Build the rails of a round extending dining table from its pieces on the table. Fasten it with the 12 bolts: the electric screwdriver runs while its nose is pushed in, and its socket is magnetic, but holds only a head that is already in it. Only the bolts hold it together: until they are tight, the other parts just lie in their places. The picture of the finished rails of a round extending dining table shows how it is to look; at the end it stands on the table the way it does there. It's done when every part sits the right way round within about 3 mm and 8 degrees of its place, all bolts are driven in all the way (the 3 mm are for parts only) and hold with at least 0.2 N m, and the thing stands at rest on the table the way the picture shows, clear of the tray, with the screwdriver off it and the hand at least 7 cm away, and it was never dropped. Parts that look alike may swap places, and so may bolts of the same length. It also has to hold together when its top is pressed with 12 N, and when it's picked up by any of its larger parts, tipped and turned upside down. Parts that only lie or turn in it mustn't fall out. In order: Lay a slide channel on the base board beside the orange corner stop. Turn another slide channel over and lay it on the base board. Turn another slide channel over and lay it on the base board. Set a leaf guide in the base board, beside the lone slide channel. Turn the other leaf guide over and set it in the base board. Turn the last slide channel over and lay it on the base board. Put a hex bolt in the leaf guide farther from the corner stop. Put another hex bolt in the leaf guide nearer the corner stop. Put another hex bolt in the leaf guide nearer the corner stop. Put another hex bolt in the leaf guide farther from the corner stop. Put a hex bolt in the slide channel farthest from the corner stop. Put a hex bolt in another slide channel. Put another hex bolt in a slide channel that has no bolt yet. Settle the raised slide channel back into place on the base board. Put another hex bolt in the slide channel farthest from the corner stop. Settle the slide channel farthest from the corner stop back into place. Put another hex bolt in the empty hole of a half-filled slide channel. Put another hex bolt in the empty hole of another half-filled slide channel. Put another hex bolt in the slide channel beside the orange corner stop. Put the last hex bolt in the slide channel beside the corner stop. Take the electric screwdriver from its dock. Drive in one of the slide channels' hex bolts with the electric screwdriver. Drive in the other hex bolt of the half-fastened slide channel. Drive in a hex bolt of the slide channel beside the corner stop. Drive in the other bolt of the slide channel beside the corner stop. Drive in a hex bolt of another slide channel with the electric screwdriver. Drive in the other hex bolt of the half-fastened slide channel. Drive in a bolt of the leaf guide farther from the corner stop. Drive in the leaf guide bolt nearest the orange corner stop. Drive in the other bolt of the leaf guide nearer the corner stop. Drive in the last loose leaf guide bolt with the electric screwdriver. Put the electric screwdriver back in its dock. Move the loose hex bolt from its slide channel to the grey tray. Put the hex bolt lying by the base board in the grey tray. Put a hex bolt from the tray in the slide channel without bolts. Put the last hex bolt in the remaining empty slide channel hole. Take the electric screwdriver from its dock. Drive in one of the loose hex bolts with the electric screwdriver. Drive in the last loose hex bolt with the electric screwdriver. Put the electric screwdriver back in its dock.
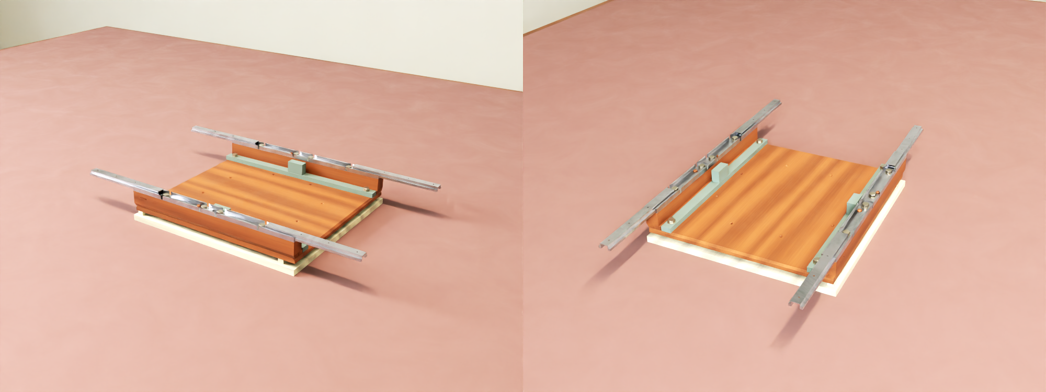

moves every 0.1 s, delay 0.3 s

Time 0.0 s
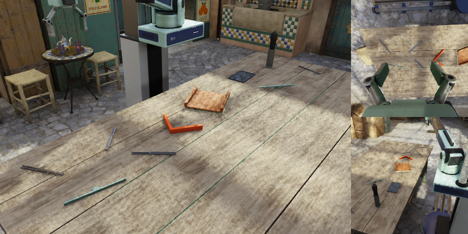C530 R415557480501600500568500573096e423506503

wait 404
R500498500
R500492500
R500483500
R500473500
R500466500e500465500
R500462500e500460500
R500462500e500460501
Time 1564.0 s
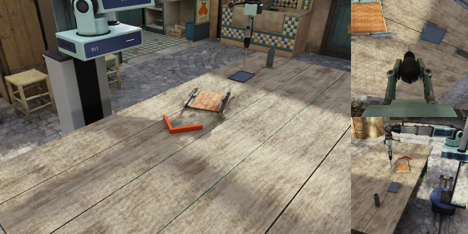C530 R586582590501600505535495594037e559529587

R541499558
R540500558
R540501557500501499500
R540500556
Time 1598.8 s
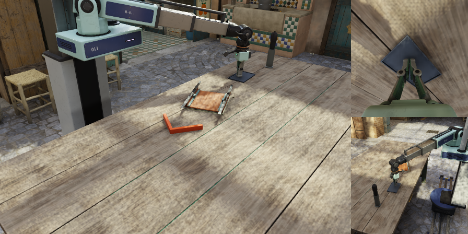C530 R588648626500600500480500598002e565586623

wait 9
R500497500
R500494500
R500491500
R500491500
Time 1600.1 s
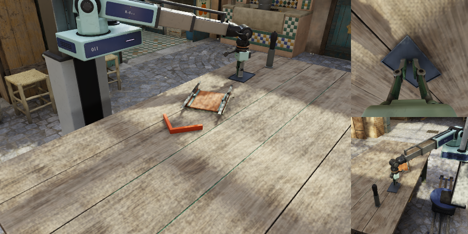C530 R588648626500600500480500598015e565586623

R500493500
hold
hold
hold
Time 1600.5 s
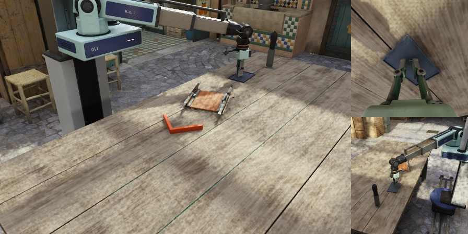C530 R588645626500600500480500598015e565583623

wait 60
R500494499
R499485498
R497477489500504500505
R493474473500509501500
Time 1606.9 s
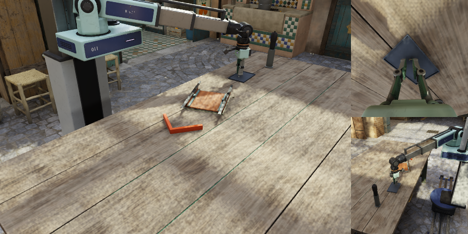C530 R588644626500600500480500598015e565583623

R489479456500515503500
R485488443500519504495
R484495438500521504500
R484498436500522504500
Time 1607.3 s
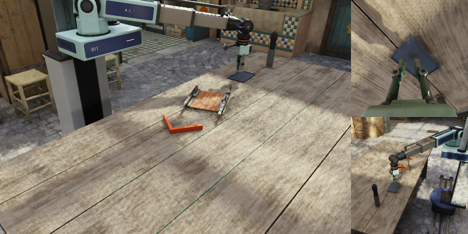C530 R587637621499600500485500599020e564577620

R484499436500523504500
R483500436500523504500
R483500436500522504500
R484499435501522504500
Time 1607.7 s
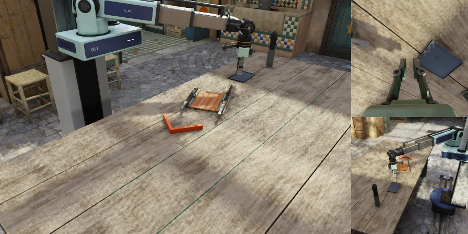C530 R582635601495600501509500600017e561575603

R485499438501521504500
R486500442501520503500
R487502451501517503500
R489504460501514502500
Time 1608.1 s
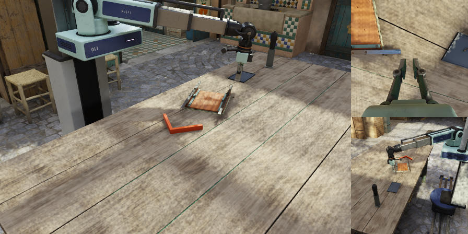C530 R576635580491600504534500594017e558575583

R492508471500510502500
R496511482500506501500
R498511491
hold
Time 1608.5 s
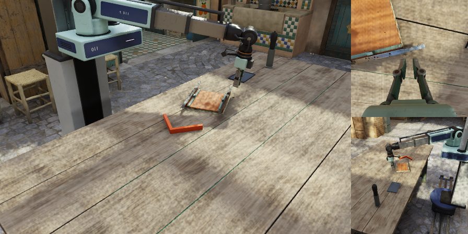C530 R572636564489599507551499586017e555575566

hold
hold
hold
R500500500
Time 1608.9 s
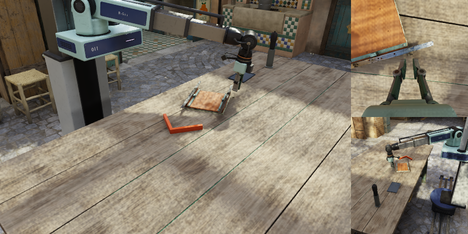C530 R571639561488599508555500584017e555578562

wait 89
R500502500500500500494
R500507500
R500513500
R499517499500499500500
R499519499
R499518499500498500500
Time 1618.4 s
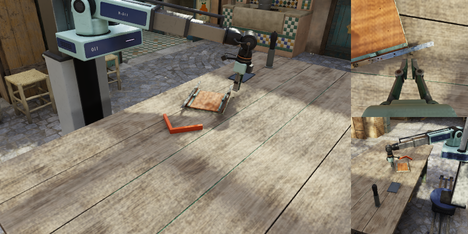C530 R571639561488599508554500584011e555579562

R500515499
R500511500
R500508500
R500506500
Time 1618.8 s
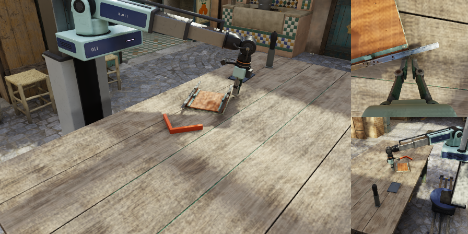C530 R571645560488599508554500584011e554584562

R500505500
hold
hold
hold
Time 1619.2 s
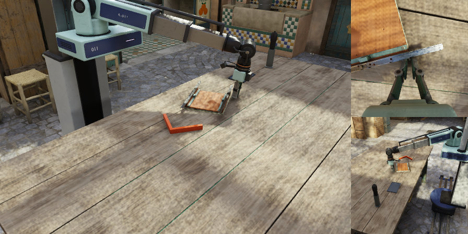C530 R571648560488599508553500585011e555587562

hold
hold
hold
hold
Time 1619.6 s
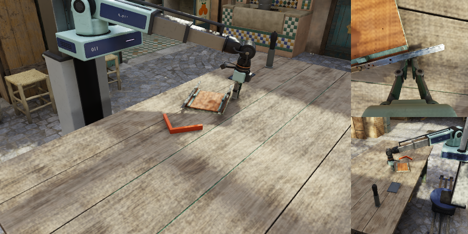C530 R571649560488599508553500585011e555587562

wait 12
R500499500
hold
hold
hold
hold
hold
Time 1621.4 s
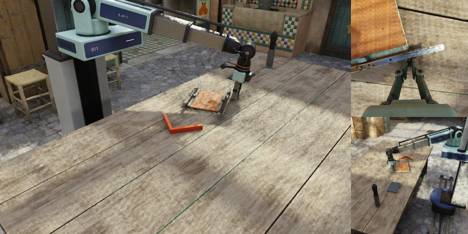C530 R571649560488599508553500585011e555587562

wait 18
R500500500500500500489
hold
hold
hold
R500501501
hold
hold
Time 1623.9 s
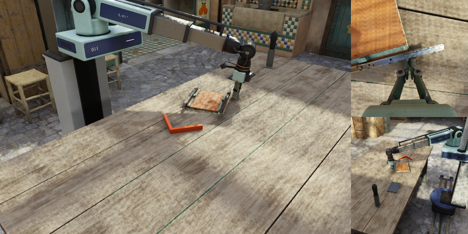C530 R571649560488599508553500585000e555587562

hold
hold
R500501500
hold
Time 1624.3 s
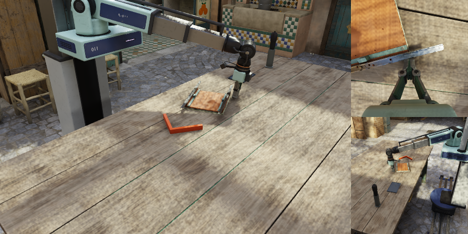C530 R571649560488599508553500585000e555587562

hold
hold
hold
hold
hold
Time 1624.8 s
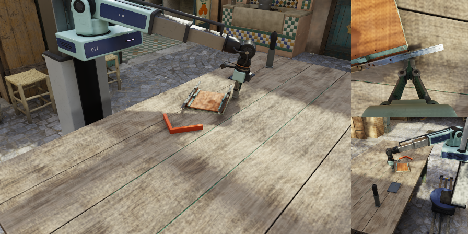C530 R571649560488599508553500585000e555587562

hold
hold
hold
hold
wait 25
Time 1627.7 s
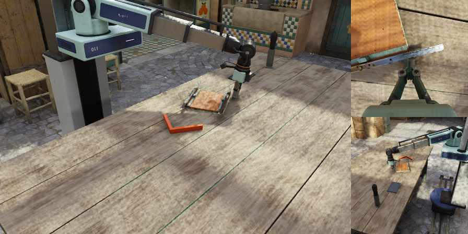C530 R571649560488599508553500585000e555587562

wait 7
R500500500
R500499500500500500514
R500497500500500500511
R500494500
R500492500
R500491500
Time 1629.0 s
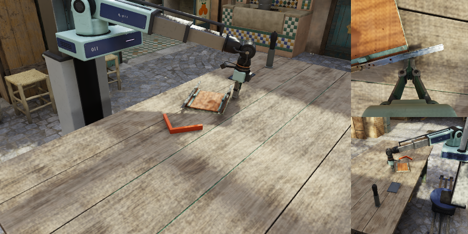C530 R571649560488599508553500585000e555587562

R500493500
hold
hold
hold
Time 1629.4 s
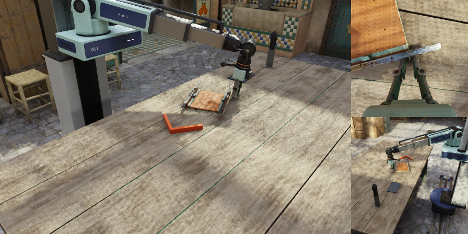C530 R571646560488599508553500585017e555584562

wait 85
R500500500500500500493
R499501501500499500500
R499503501500497500500
R499504501500496500500
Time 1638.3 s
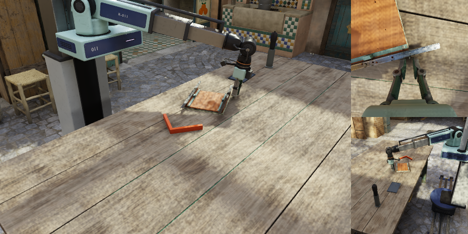C530 R571646560488599508553500585017e555584562

R499504501500495500500
R499504501500495500500
R499504502500496500500
R499505502
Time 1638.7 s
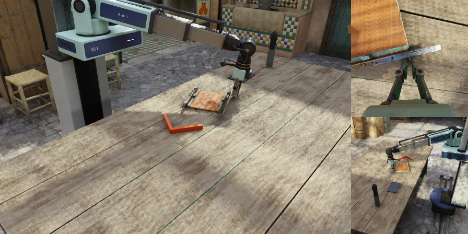C530 R571647561488599507550500587010e554585562

R499505501
R500506500500499500500
R500505500
hold
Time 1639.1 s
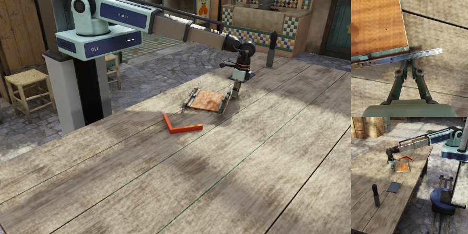C530 R570648561488599507547500588010e554586563

hold
R500501500
hold
hold
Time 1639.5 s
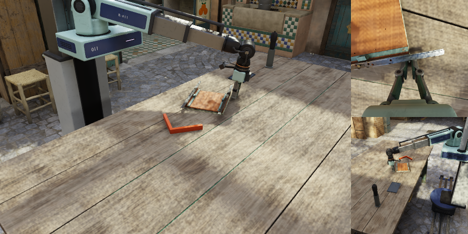C530 R570649561488599507546500589010e554587563

hold
hold
hold
hold
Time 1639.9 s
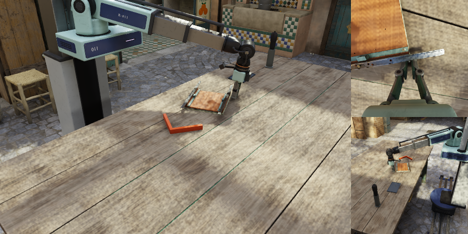C530 R570649561488599507546500589010e554587563

hold
R500501500499500500490
hold
hold
R500501500500500500500
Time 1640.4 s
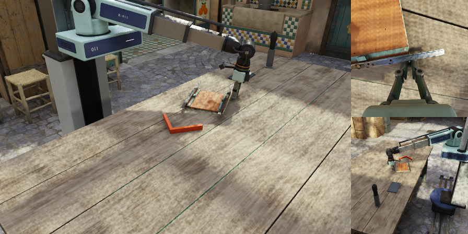C530 R570649561488599506546500589010e554587563

hold
hold
hold
hold
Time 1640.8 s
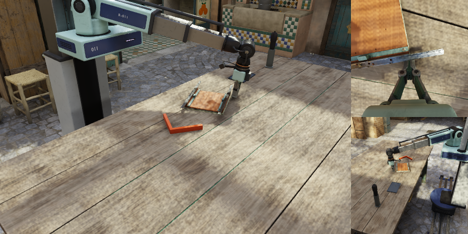C530 R570649561488599506546500589000e554587563

hold
hold
hold
hold
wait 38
